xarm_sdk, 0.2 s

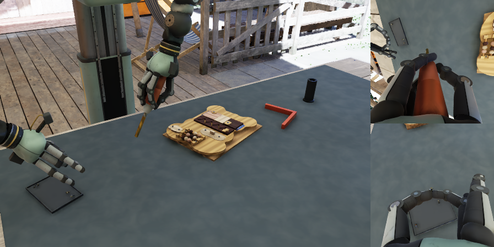R 525 -344 103, 0 71 -70, 100 0 0, 0, tips 0 -8 128, 23 87 141, 0 6 130, -23 77 145. L 531 -76 214, 1 -39 -92, 0 92 -39, 27, tips 0 15 144, 23 0 146, 0 -30 147, -23 -1 146. Base. Camera 1332 -454 644, -74 45 -50, 52 85 0
right.set_servo_cartesian([525.0, -344.0, 103.1, 179.9, -45.3, 90.2])
right.set_gripper_position(0)
right.move_thumb(0.0, -8.1, 128.0)
right.move_index(23.0, 86.9, 141.4)
right.move_middle(0.0, 6.1, 129.7)
right.move_ring(-23.0, 77.4, 145.2)
left.set_servo_cartesian([530.6, -76.1, 214.1, -157.1, 0.5, -179.5])
left.set_gripper_position(182)
left.move_thumb(0.0, 14.8, 144.0)
left.move_index(23.0, -0.1, 145.7)
left.move_middle(0.0, -29.8, 146.6)
left.move_ring(-23.0, -1.3, 145.6)
base.move(0.0, 0.0, 0.0)

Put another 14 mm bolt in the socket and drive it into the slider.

right.set_servo_cartesian([524.6, -343.6, 102.6, 179.9, -45.3, 90.2])
right.set_gripper_position(1)
right.move_thumb(0.0, -5.2, 126.1)
right.move_index(23.0, 89.8, 139.6)
right.move_middle(0.0, 1.6, 127.1)
right.move_ring(-23.0, 77.4, 145.1)
left.set_servo_cartesian([528.4, -124.1, 215.3, -150.9, 0.7, -179.4])
left.set_gripper_position(81)
left.move_thumb(0.0, -2.1, 136.1)
left.move_index(23.0, 0.3, 145.9)
left.move_middle(0.0, -2.3, 137.4)
